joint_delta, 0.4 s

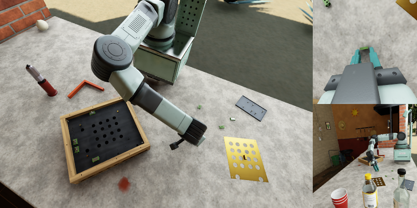R joints 2 89 62 96 -65 54 -78, 299 317 17, -37 16 -91, 37 93 1, 29. Camera 604 231 644, -51 -19 -84, -44 89 6

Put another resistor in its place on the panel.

R500500500500500500500487
